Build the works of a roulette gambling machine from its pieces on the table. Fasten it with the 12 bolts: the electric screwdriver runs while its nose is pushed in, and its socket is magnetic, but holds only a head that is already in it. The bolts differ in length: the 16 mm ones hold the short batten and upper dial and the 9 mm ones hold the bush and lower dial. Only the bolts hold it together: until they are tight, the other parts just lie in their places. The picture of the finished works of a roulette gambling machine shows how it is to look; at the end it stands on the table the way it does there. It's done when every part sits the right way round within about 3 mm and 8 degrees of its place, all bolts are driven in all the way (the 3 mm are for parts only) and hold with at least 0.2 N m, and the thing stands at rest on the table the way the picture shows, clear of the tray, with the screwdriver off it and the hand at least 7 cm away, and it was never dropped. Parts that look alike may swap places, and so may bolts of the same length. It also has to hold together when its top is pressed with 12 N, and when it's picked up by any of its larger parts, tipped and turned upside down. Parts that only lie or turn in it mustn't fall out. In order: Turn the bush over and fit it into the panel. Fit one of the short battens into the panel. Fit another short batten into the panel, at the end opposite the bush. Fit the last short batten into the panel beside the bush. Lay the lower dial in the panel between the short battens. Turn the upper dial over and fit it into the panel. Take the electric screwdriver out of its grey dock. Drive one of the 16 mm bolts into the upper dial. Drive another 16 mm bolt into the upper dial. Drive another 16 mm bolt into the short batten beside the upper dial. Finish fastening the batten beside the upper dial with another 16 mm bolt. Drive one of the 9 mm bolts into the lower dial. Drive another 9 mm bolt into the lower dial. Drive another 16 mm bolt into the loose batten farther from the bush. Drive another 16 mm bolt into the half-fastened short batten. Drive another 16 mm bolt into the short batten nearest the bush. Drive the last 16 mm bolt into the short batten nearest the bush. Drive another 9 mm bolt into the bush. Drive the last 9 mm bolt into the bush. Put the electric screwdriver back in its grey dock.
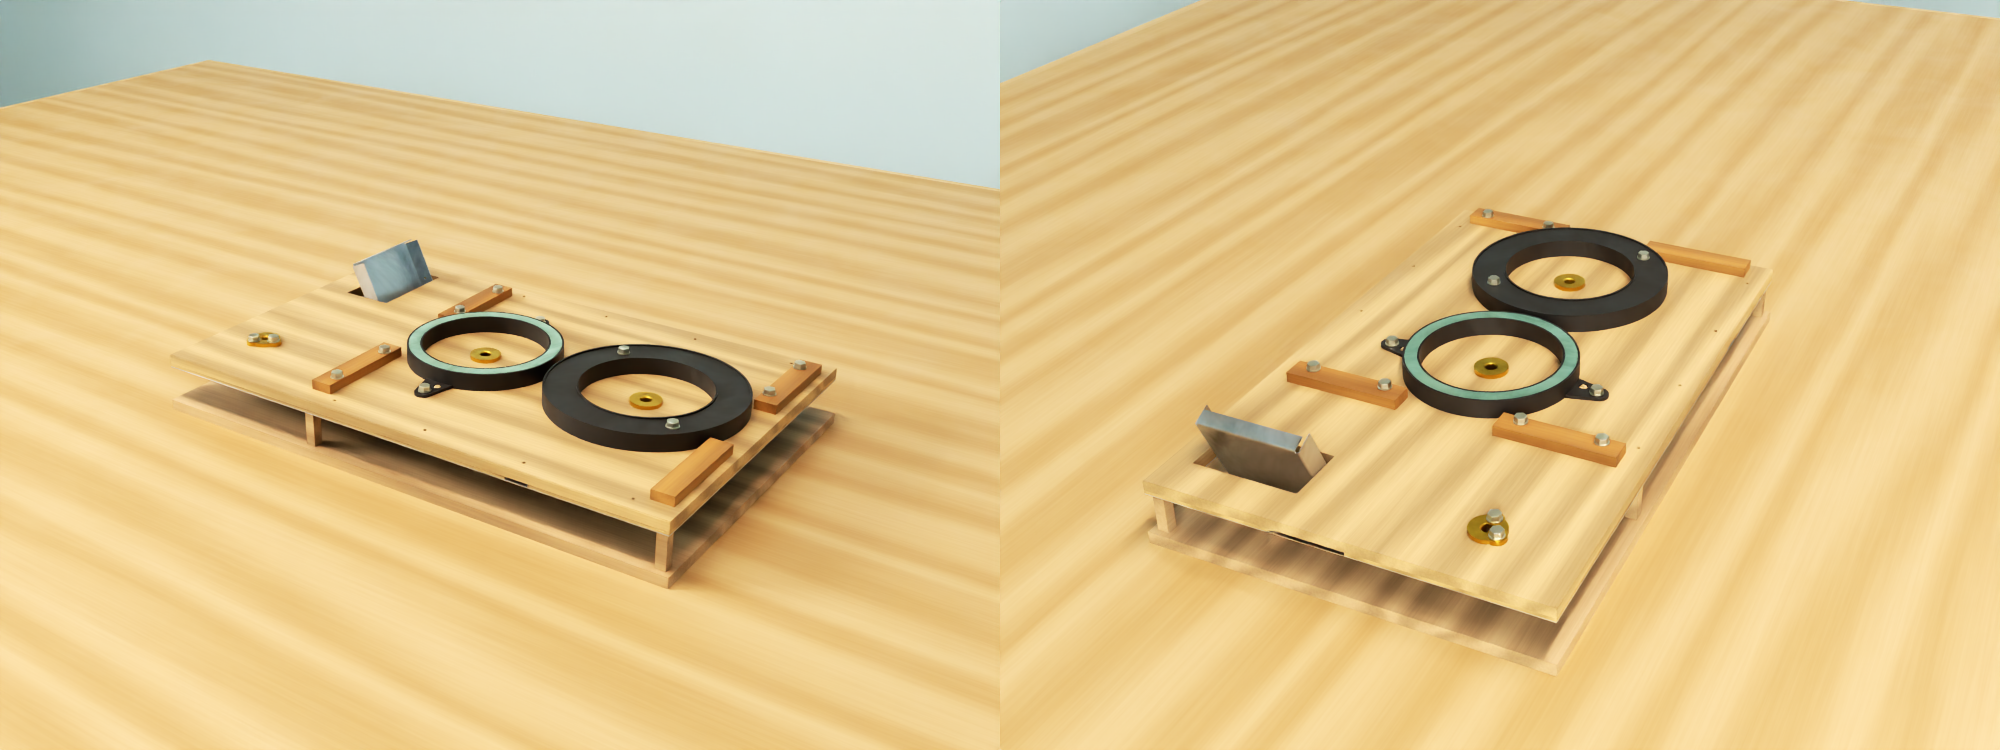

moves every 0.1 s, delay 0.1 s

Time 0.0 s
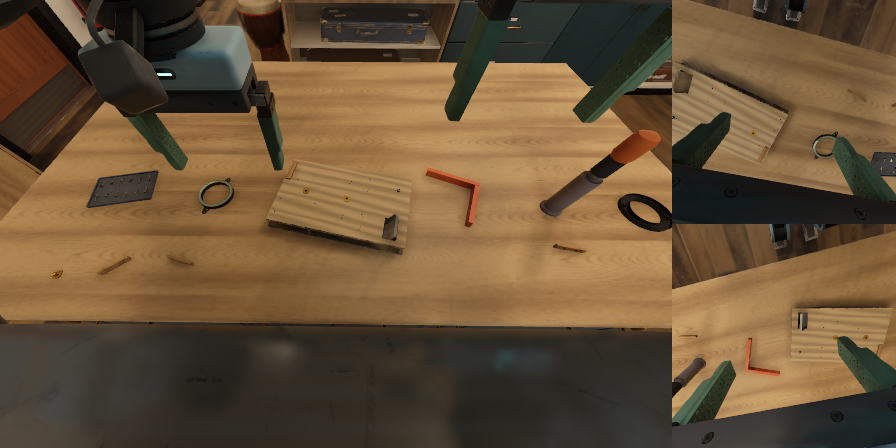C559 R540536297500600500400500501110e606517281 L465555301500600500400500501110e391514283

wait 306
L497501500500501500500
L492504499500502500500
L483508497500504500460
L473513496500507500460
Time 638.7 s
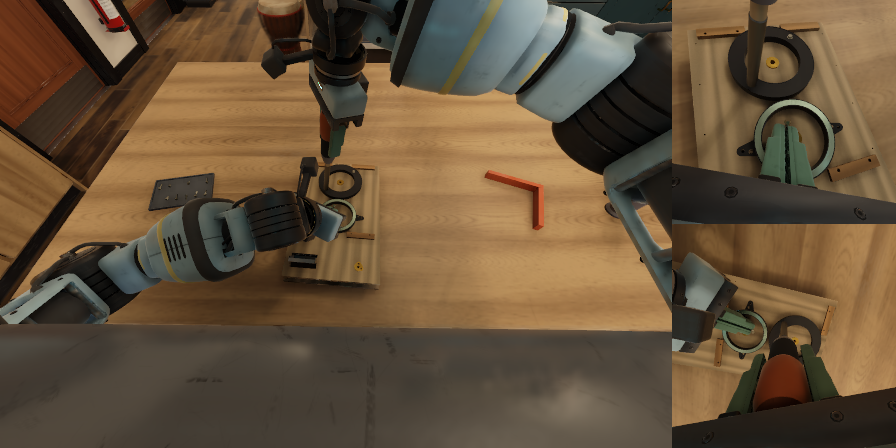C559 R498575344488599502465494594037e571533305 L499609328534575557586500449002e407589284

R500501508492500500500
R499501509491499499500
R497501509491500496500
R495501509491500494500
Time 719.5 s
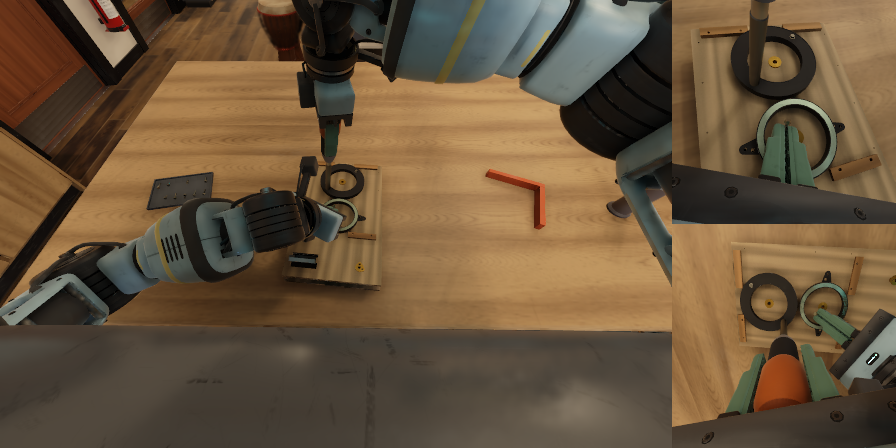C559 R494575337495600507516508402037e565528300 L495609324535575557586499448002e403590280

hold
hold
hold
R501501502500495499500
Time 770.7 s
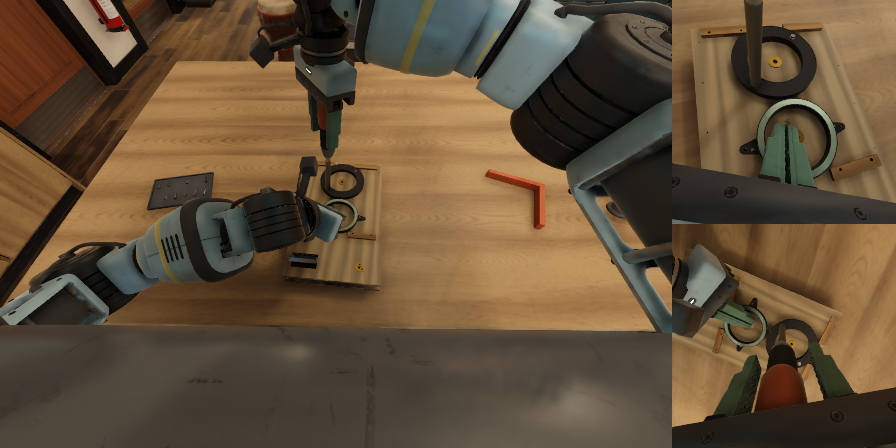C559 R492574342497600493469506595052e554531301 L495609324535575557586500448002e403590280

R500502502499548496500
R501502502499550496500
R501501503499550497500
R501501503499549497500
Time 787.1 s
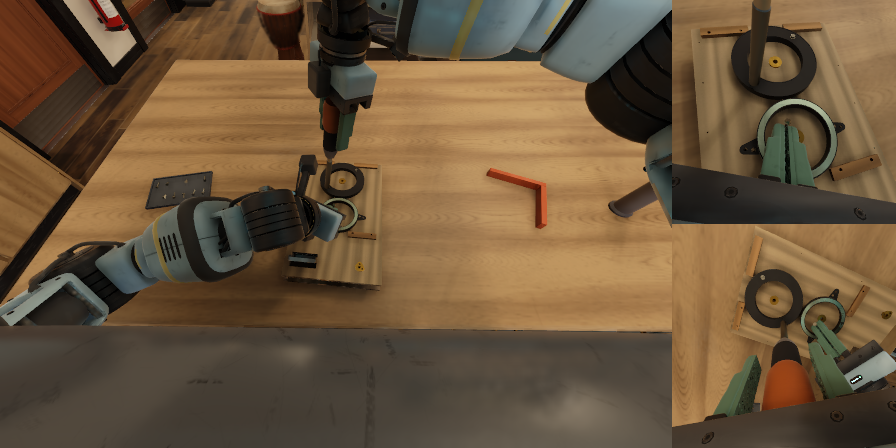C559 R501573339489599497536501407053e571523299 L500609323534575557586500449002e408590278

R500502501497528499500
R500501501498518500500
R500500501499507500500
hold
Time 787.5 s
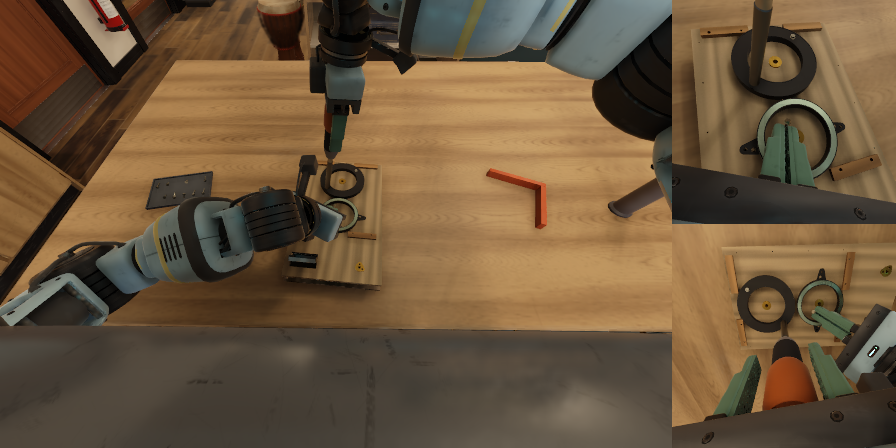C559 R501574339489599498508498400053e571522299 L500609323534575557586500449002e408591279

hold
hold
hold
hold
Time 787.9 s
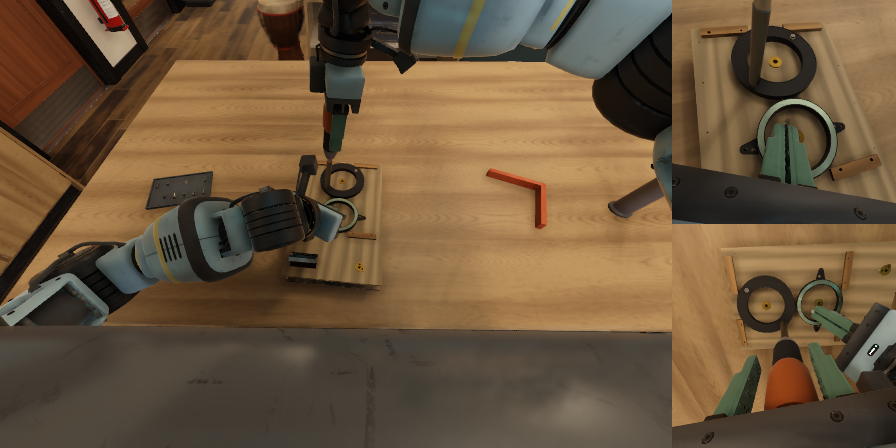C559 R501574339489599498509498400053e571522299 L500609323534575557586500449002e408591279

hold
hold
hold
hold
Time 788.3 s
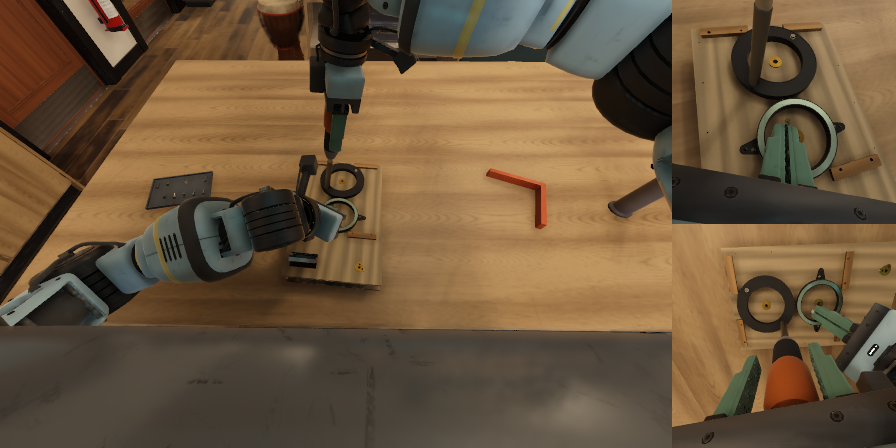C559 R501574339489599498509498400053e571522299 L500609323534575557586500449002e408591279

hold
hold
hold
hold
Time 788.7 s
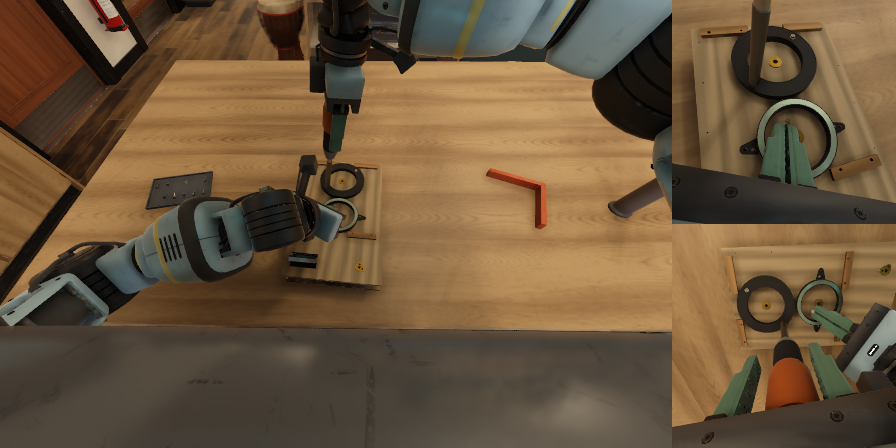C559 R501574339489599498509498400053e571522299 L500609323534575557586500449002e408591279

hold
hold
hold
R500502501501500500500
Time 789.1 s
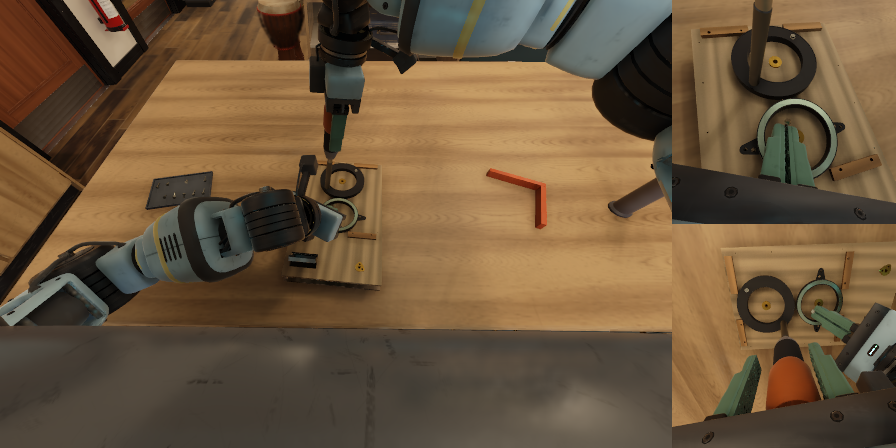C559 R501574339489599498509498400053e571522299 L500609323534575557586500449002e408591279

R499503500
R499503499502500500500
R498503499502500499500
R499502500
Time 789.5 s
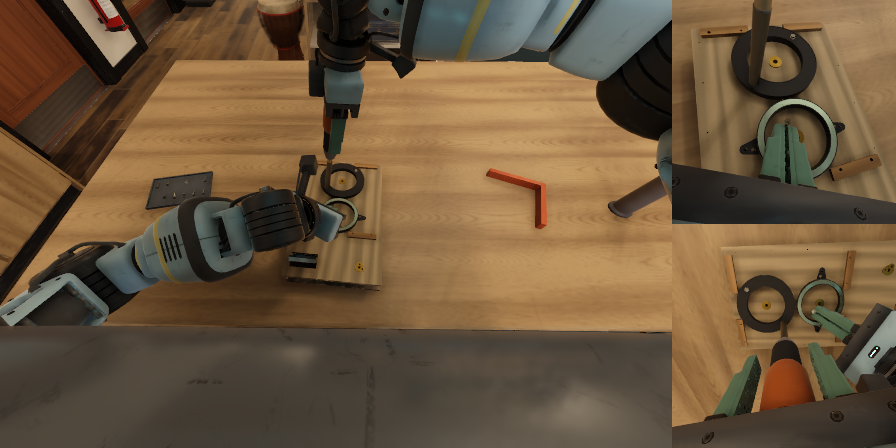C559 R500575338490599500509501400053e572522299 L500609323534575557586500449002e408591279

hold
R500501501
R500501501500500500460
R500501501500500500460
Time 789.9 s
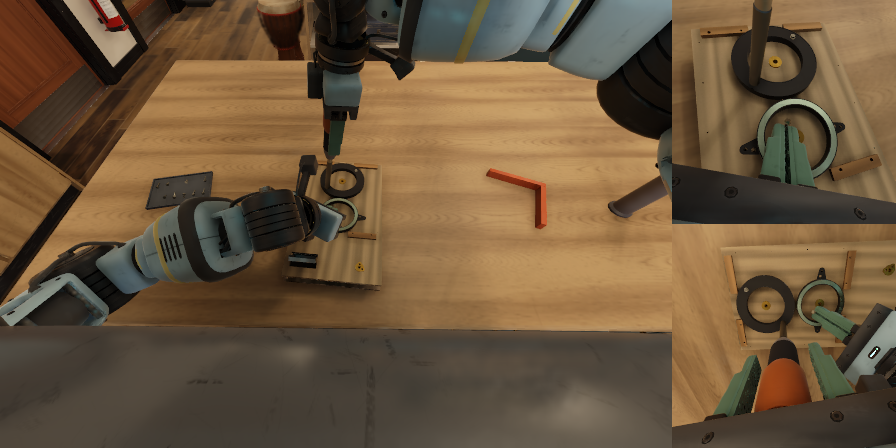C559 R500575338490600501509501400047e572522299 L500609323534575557586500449002e408591279

R500501502500500500460
R500501502500500500490
R500501501500500500490
R501501501500500500490
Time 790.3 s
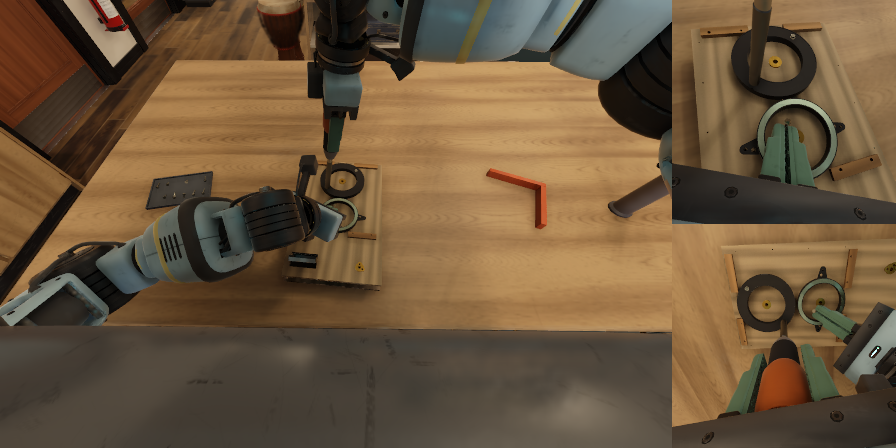C559 R500575338489599501509502400037e572522299 L500609323534575557586499449002e408591279

R501500501499500499500
hold
hold
hold
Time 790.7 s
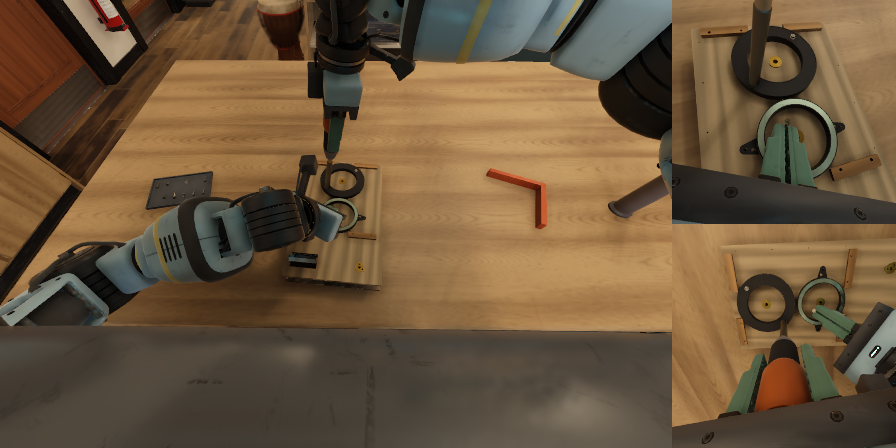C559 R500575338489599501509502400036e572522299 L500609323534575557586499449002e408591278

hold
hold
hold
hold
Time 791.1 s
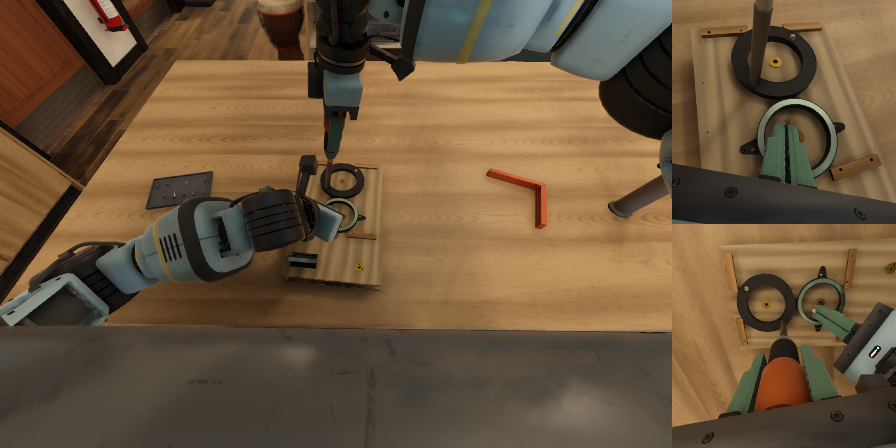C559 R500575338489599501509502400037e572522299 L500609323534575557586499449002e408591279

hold
R501501501
R501500501
R501500502500494499500
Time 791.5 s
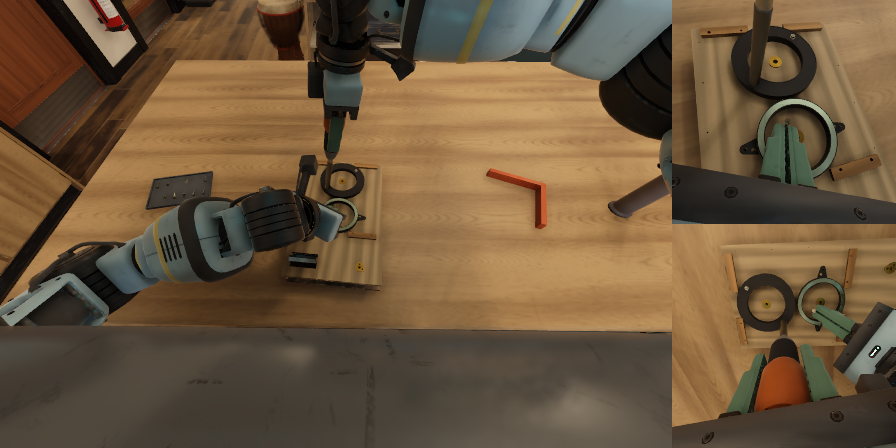C559 R500575338489599501509502400037e573522299 L500609323534575557586500449002e409591279

R501500503500485498500
R501500503500480498500
R500501503500478498500
R500500503500477499500
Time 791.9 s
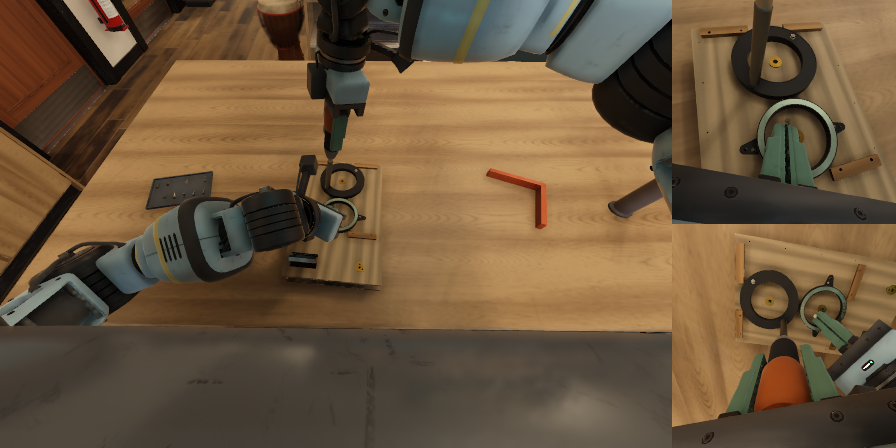C559 R500575339489599498535502406037e572523299 L500609323534575557586500449002e408591278

R499500504500476498500
R500500504500475499500
R499501504500474499500
R499501504500474499500
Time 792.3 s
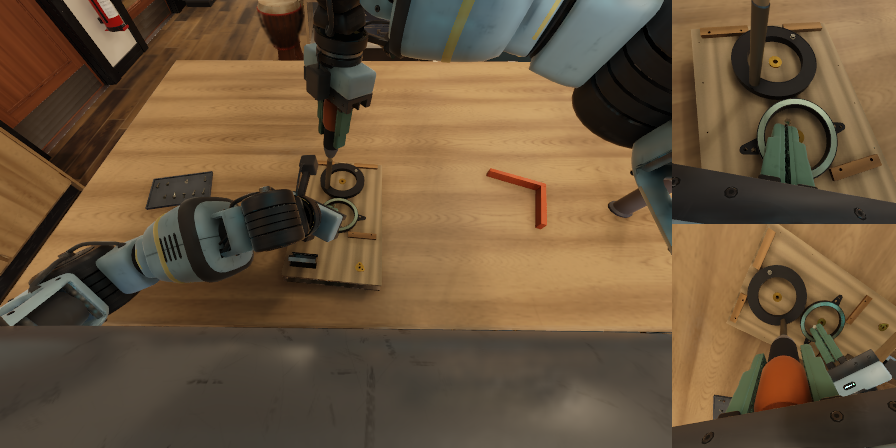C559 R500574340491599495568502426037e568525300 L500609323534575557586499449002e409591279

R499502504500473499500
R499501504501472499500
R498501503501472498500
R498501503501471498500
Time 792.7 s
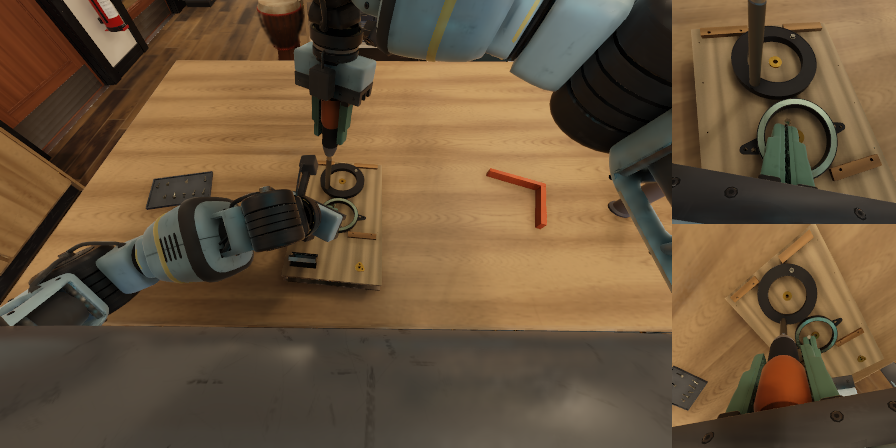C559 R499574341494599491592502461037e564526300 L500609323534575557586500449002e408591279

R498501504501470499500
R498501504501470499500
R498501503501469499500
R498501503501469499500
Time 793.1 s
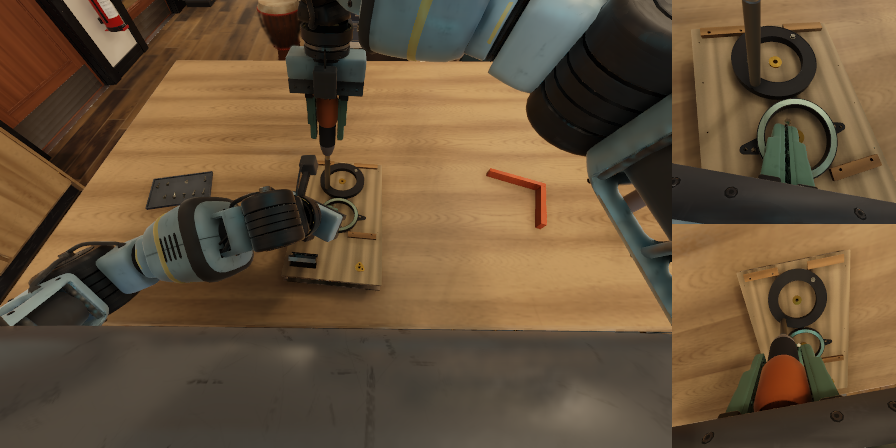C559 R498574341499599489600502506037e559527300 L500609323534575557586500449002e408591279

R498501503501469500500
R497501503501468500500
R496501503502467499500
R495501502502467500500
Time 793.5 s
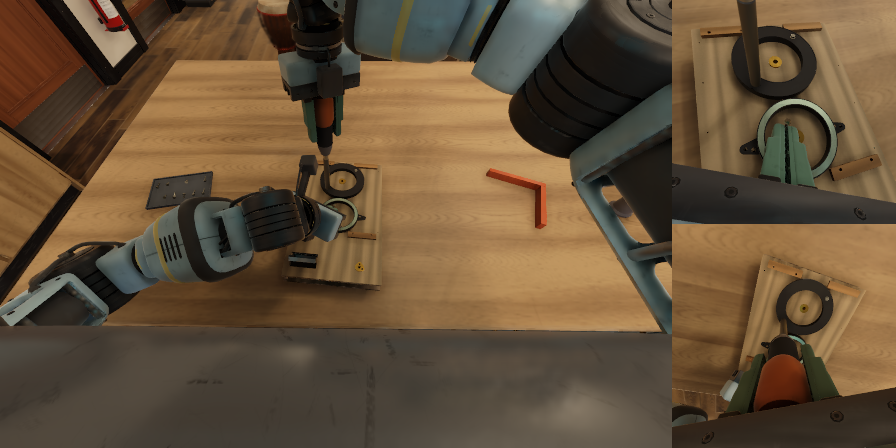C559 R496574341504599490585502552036e554527300 L500609323534575557586500449002e408591279

R496501501501467500500
R496501500502466500500
R496501500502466501500
R497501500501467501500
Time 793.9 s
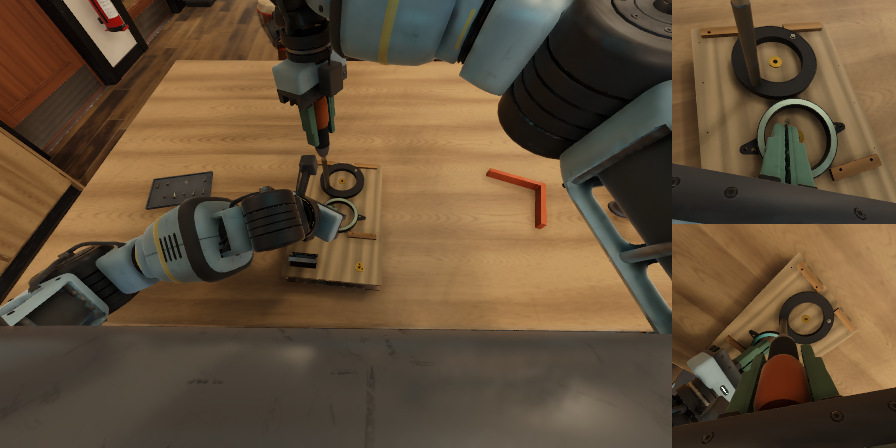C559 R495574341508599494548502588037e553527300 L500609323534575557586500449002e408591279

R498501500501467501500
R498501499501466501500
R498502498501466501500
R498502498501467501500
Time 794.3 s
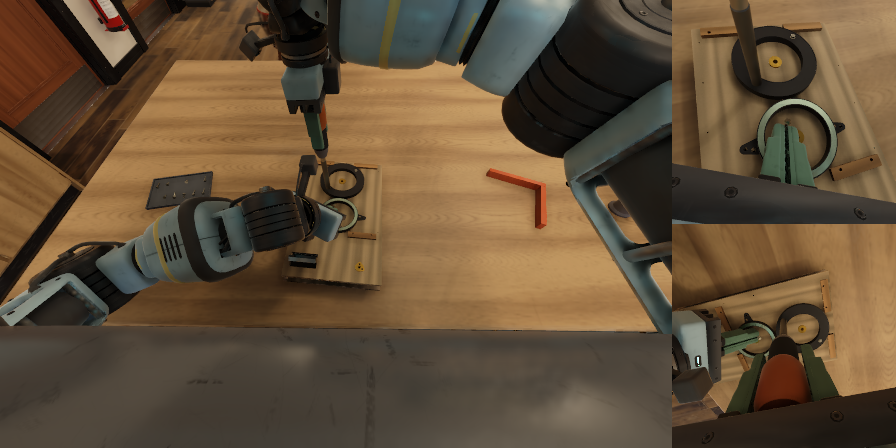C559 R495574339510599499499501600037e554527300 L500609323534575557586500449002e408591279

R498501499500467501500
R498501499500467501500
R499501499500468501500
R500502499500468501500
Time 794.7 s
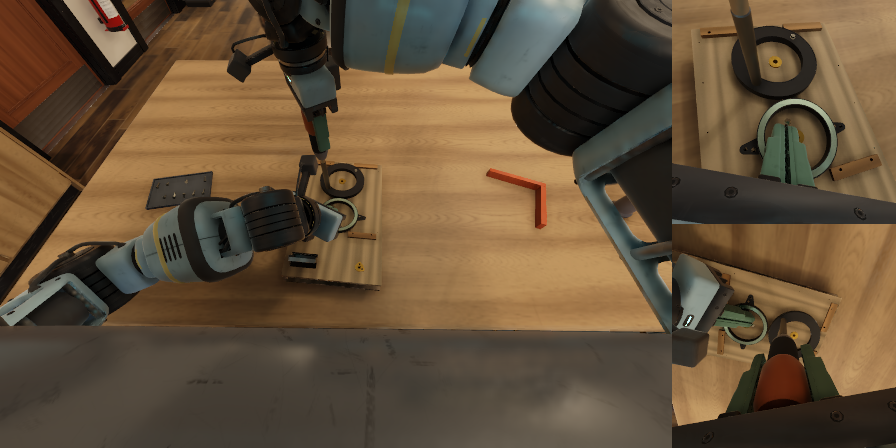C559 R495574338510599504451501587037e557527300 L500609323534575557586500449002e408591279

R500501499499469501500
R499501499499469501500
R499501498499469502500
R500501498499471502500
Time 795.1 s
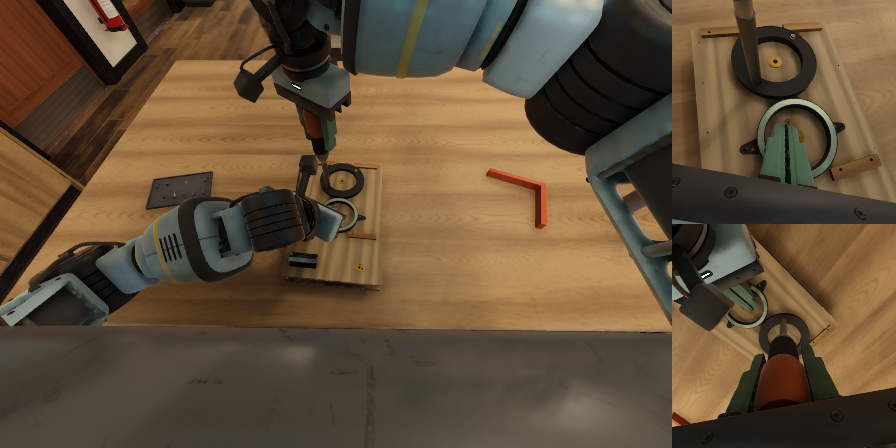C559 R495574337508599509417502555037e560527300 L500609323534575557586500449002e408591279

R500501498498471502500
R500501499499471501500e510499500
R501501499499472501500
R501501499498473502500
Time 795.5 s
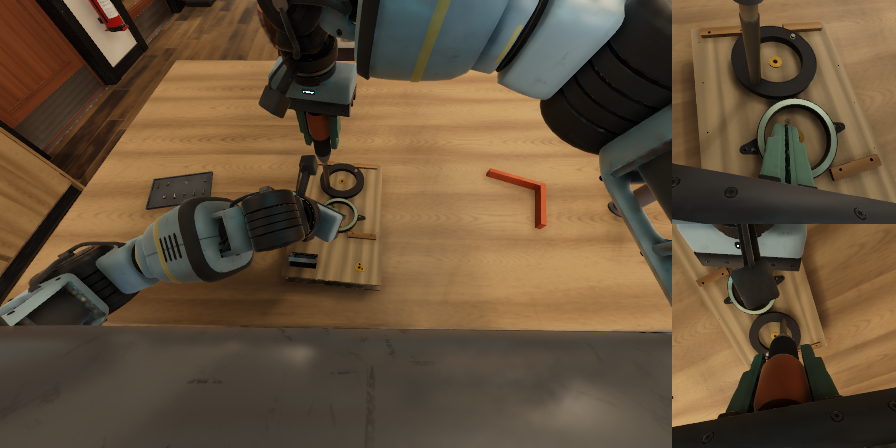C559 R496574336503599512400502509037e564527300 L500609323534575557586500449002e408590278

R502501499498474501500
R502501500498475501500
R502501501497476501500
R502501501498477501500
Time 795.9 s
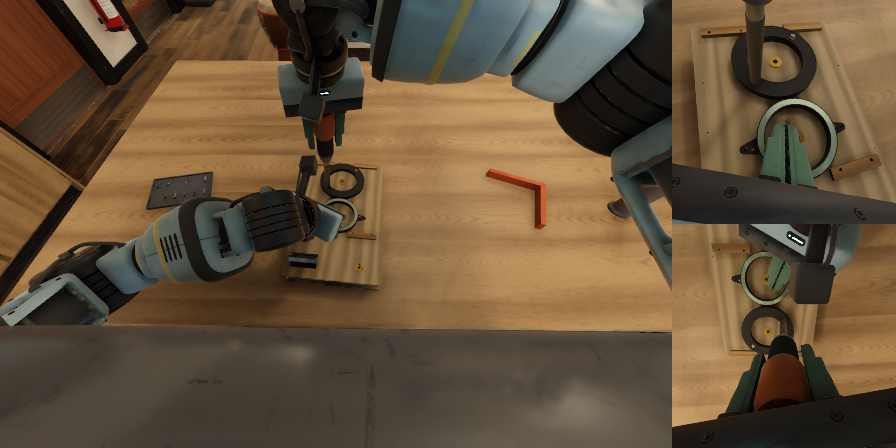C559 R497574336499599511403502476036e568528300 L500609323534575557586500449002e408591278

R502501500499477500500
R502501500498478500500
R502501501497479500500
R502501501498486500500
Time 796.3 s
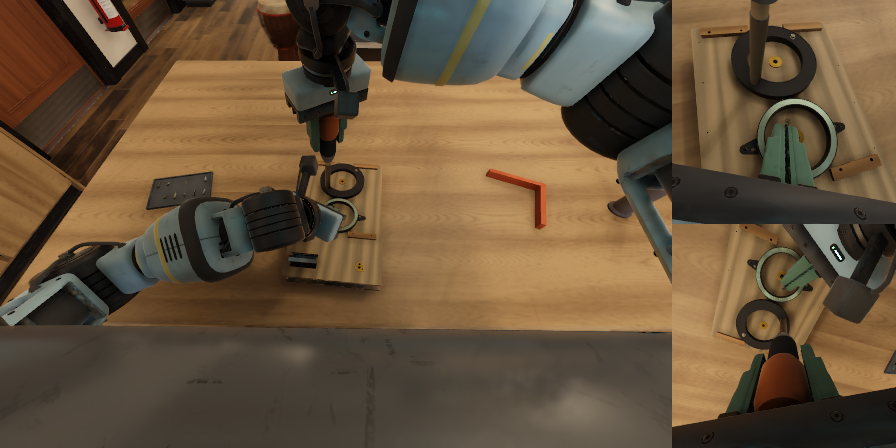C559 R498574336495599510417502445037e571529300 L500609323534575557586500449002e408591278

R501501500
R500501500498499499500
R500501500
hold
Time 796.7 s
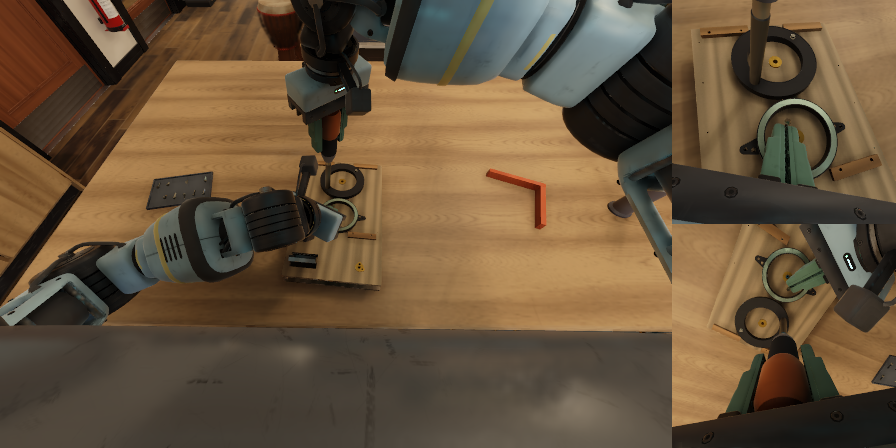C559 R498574336495599510420502440037e571529300 L500609323534575557586499449002e408591278

hold
hold
hold
R500502500498500500515
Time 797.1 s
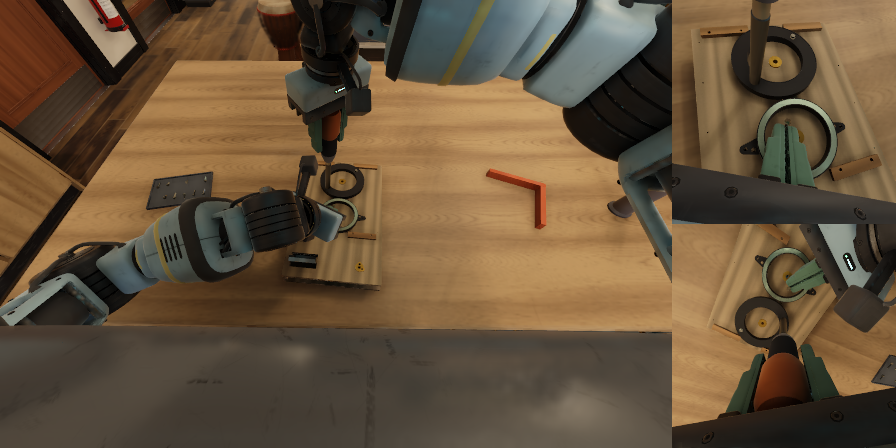C559 R498574336495599511420502440037e571529300 L500609323534575557586500449002e408591278

hold
hold
hold
R500501502499503500500
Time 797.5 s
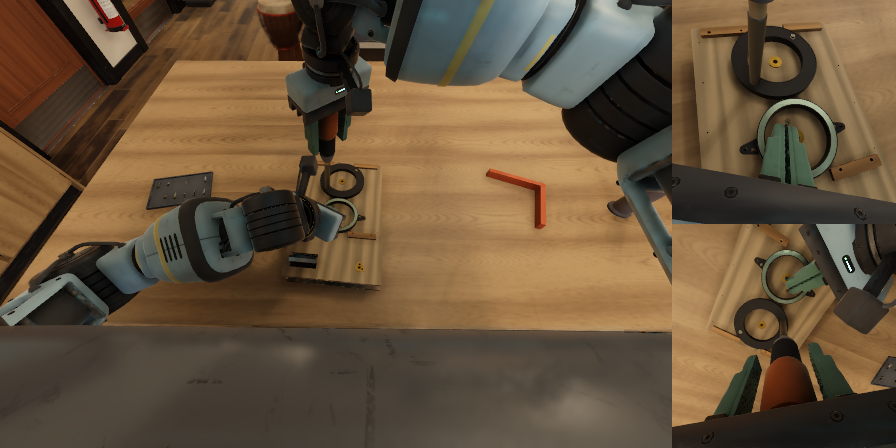C559 R498574336495599509420501440052e571530301 L500609323534575557586500449002e408591278

R501501502499513501500
R501501502499524502500
R501501502499530503500
R501501502498532503500
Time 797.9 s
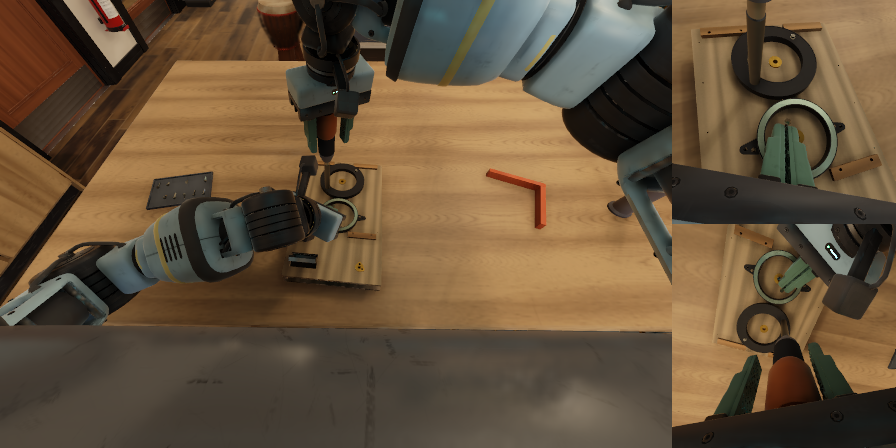C559 R498575336495599509405498468052e571530300 L500609323534575557586500449002e408591278

R501500502498534503500
R500500501498537503500
R500501501498540504500e501496499
R501501501498542504500 Le500504498
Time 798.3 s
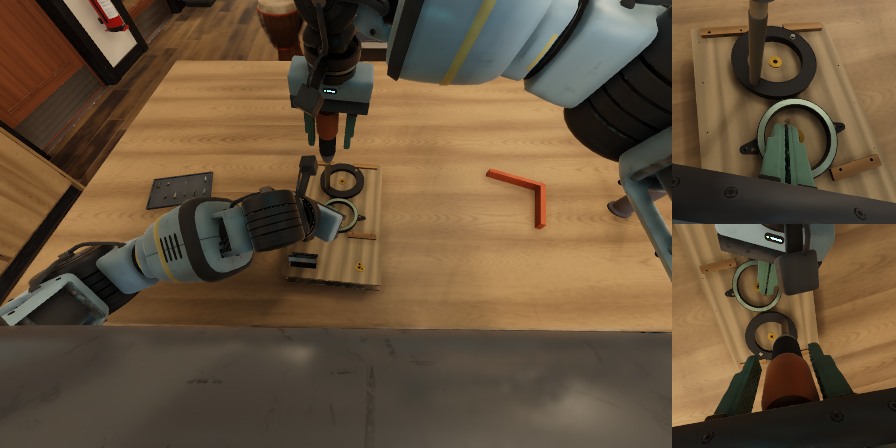C559 R499574336495599509403493524052e572529300 L500609323534575557586500449002e408590278

R502501501498543504500e502498500
R502503500497545504500
R500498501498547505500
R500503500498547504500
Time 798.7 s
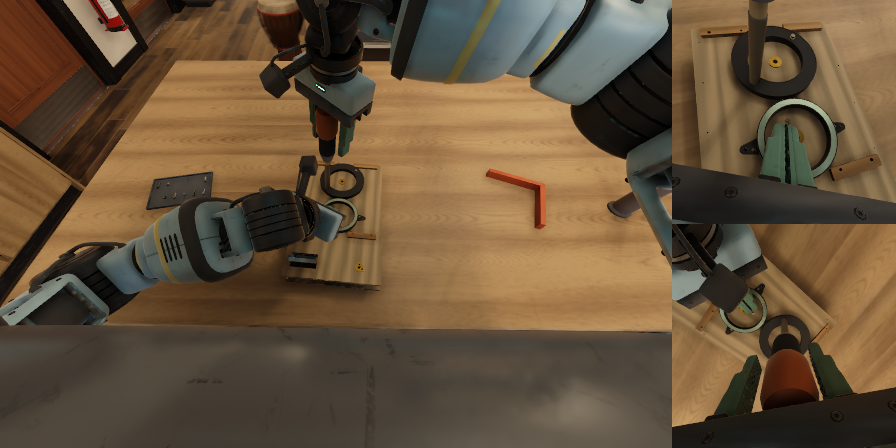C559 R499574336495599510441489580052e572529300 L500610323534575557586500449002e408591278

R501502501498549504500
R500501501498550505500
R500501501498551505500
R500501500497551505500e500495499
